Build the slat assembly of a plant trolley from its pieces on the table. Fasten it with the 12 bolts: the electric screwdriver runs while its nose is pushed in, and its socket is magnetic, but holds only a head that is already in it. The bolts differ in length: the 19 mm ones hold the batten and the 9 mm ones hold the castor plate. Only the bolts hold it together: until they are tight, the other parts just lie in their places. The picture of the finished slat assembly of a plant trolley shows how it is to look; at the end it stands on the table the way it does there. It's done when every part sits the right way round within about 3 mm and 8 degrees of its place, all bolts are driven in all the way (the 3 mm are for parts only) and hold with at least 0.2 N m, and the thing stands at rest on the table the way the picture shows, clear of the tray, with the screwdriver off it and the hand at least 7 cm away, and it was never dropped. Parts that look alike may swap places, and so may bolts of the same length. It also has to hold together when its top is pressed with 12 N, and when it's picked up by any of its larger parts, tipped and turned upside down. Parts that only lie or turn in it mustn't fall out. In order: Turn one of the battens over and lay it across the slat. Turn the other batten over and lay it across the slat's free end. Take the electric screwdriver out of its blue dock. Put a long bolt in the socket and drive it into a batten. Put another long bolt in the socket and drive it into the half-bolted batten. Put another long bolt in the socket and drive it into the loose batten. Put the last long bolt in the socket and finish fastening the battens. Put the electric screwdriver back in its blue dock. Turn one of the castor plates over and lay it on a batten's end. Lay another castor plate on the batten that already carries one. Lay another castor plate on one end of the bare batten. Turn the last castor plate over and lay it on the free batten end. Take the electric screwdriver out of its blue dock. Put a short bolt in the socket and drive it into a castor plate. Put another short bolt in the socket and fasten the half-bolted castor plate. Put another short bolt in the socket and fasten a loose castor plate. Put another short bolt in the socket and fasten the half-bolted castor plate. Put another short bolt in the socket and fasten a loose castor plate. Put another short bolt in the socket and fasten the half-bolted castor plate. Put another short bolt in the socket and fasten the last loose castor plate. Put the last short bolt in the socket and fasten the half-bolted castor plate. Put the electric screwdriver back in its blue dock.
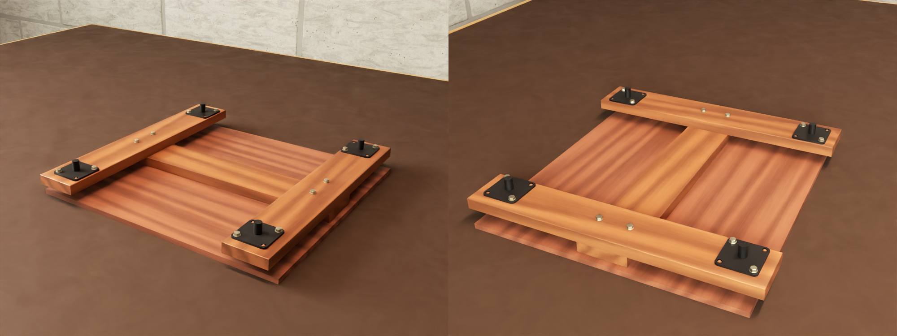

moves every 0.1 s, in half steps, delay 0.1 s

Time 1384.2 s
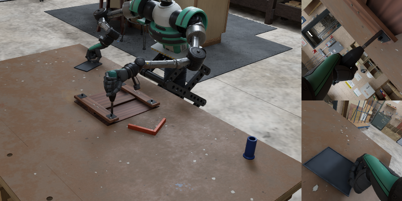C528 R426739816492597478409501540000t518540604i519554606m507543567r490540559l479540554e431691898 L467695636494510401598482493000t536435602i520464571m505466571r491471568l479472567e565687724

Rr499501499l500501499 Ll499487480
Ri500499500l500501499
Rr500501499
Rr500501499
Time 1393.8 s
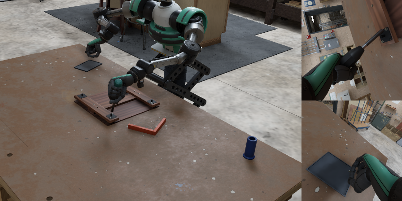C528 R425731816492597479408501540000t518540605i520554607m507544565r490542558l478541552e430689898 L472700623490547412599501489000t536435602i520464571m506466571r491471568l479472567e557678723

hold
Ll498487480
hold
hold
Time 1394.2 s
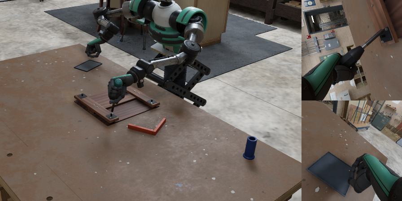C528 R425731816492597479408501540000t518540605i520554607m507544565r490542558l478541552e430689898 L472700623490547412599501489000t536435602i520464571m506466571r491471568l479472567e557678723

hold
hold
hold
Lm499489485
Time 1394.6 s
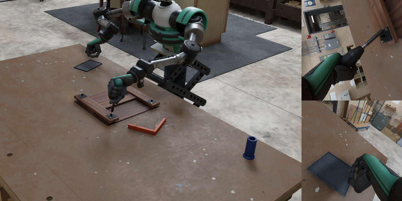C528 R425731816492597479408501540000t518540605i520554607m507544565r490542558l478541552e430689898 L472700623490547412599501489000t536435602i520464571m506466571r491471568l479472567e557678723

hold
hold
hold
hold
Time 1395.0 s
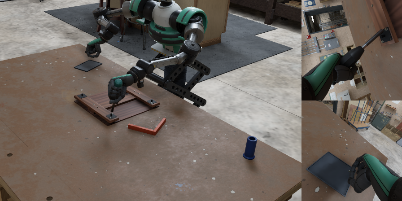C528 R425731816492597479408501540000t518540605i520554607m507544565r490542558l478541552e430689898 L472700623490547412599501489000t536435602i520464571m505466571r491471568l479472567e557678723

hold
hold
hold
Rt501502499 Li501492481
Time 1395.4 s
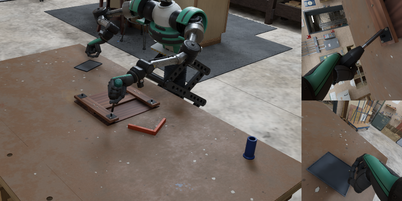C528 R425731816492597479408501540000t518540605i520554607m507544565r490542558l478541552e430689898 L472700623490547412599501489000t536435602i520464571m505466571r491471568l479472567e557678723

hold
hold
hold
Lm500489485
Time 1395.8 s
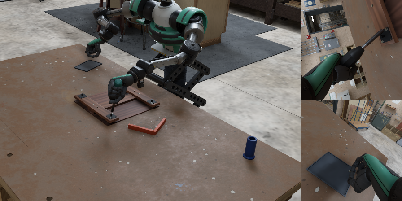C528 R425731816492597479408501540000t518540605i520553607m507544565r490542558l478541552e430689898 L472700623490547412599501489000t536435602i520464571m505466571r491471568l479472567e557678723

hold
hold
hold
hold
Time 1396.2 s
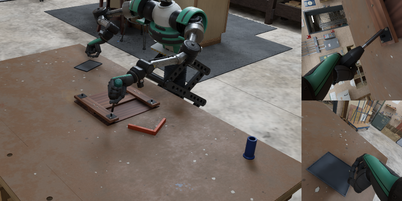C528 R425731816492597479408501540000t518540605i520553607m507544565r490542558l478541552e430689898 L472700623490547412599501489000t536435602i520464571m505466571r491471568l479472567e557678723

Lt498494496l499487480
hold
hold
hold
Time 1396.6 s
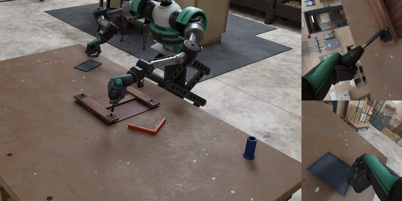C528 R425731816492597479408501540000t518540605i520553607m507544565r490542558l478541552e430689898 L472700623490547412599501489000t536435602i520464571m505466571r491471568l479472567e557678723

hold
hold
Lt498495497l498487480
hold
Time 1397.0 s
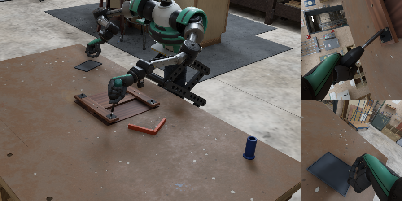C528 R425731816492597479408501540000t518540605i520553607m507544565r490542558l478541552e430689898 L472700623490547412599501489000t536435601i520464571m505466571r491471568l479472567e557678723

hold
hold
hold
Li502492481
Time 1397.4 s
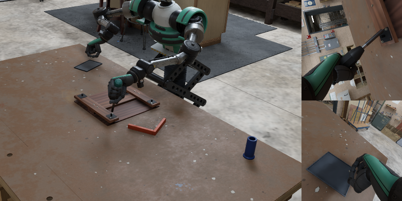C528 R425731816492597479408501540000t518540605i520553607m507544565r490542558l478541552e430689898 L472700623490547412599501489000t537435601i520464571m505466571r491471568l479472567e557678723

hold
hold
hold
hold
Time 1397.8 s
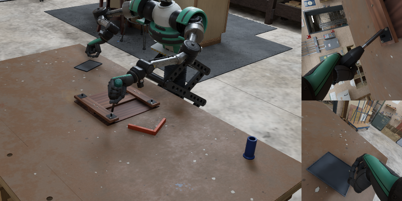C528 R425731816492597479408501540000t518540605i520553607m507544565r490542558l478541552e430689898 L472700623490547412599501489000t537435601i520464571m505466571r491471568l479472567e557678723

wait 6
Lt497495498
hold
hold
Lm500489485
hold
Ll498488481
hold
Lt497494496
hold
hold
hold
Lr499489484
hold
hold
Li501492481
hold
Ll498487480
hold
hold
hold
hold
Ll499487480
hold
hold
Lt498495497
Lr498489483
Ll498487480
hold
R502498501 L501494503
R502496492497498498500 L499478509
R505492480494494499500 L493462519504500500500
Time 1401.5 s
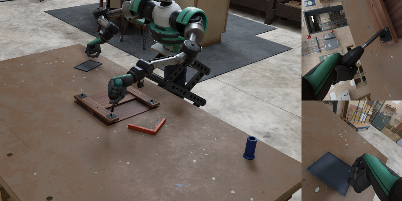C528 R425731816492597479408501540000t518540605i520553607m507544565r490542558l478541552e430689898 L472700623490547412599501489000t537435602i520464571m506466571r491471568l479472567e557678723

R509488470490488497500e495494492 L485468545511502502500
R510488464489484496500 L476488572514504504500r499489483
R509488461487484495500 L472500590517504503500
R509486458484484495500 L468500595519504504500
